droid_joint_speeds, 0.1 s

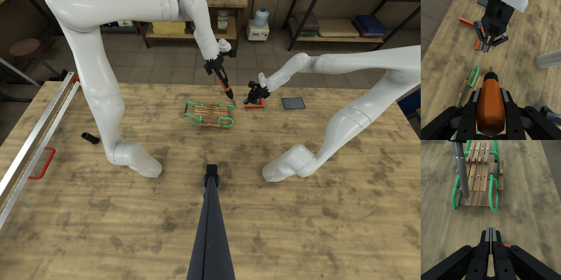R joints -47 61 -70 107 28 43 65, 471 -203 118, -4 59 -81, 100 3 -3, 2. L joints 2 35 -49 80 2 62 25, 447 -48 283, -12 -43 -89, -91 -31 28, 33. Camera -101 2 803, 41 1 -91, 3 -100 0

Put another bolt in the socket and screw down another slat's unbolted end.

[0.31, 0.13, -0.04, 0.05, -0.11, -0.19, -0.13, 0.93, 0.90, -0.20, 0.58, -0.39, 0.39, 0.80, 0.10, 0.73]
